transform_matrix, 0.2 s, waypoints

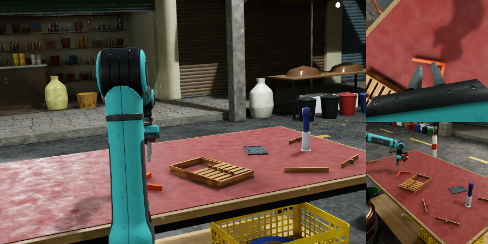R 546 -273 120, -20 14 -97, 59 81 -1, 24. Base. Camera -815 353 532, 85 -50 -19, -51 -86 -5
matrix: -0.781 0.593 -0.196 0.546 0.577 0.805 0.136 -0.273 0.239 -0.007 -0.971 0.120; gripper: 0.024
base: 0.000 0.000 0.000

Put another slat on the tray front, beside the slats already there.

matrix: -0.658 0.723 -0.209 0.549 0.691 0.690 0.214 -0.208 0.300 -0.003 -0.954 0.118
